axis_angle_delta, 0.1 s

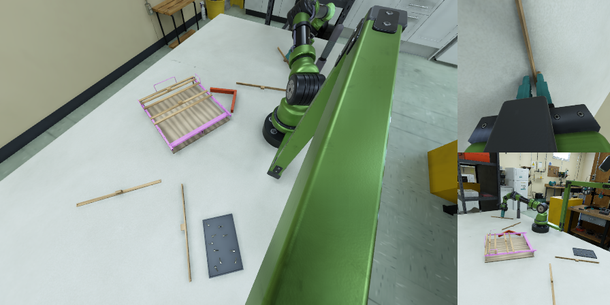R 145 -502 22, 38 33 -86, 65 57 50, 14. Camera 12 444 528, 23 -41 -88, -87 -49 0

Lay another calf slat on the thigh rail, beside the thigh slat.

position: -0.1 0.0 0.8; rotation: 0.15 0.49 0.86 2.2
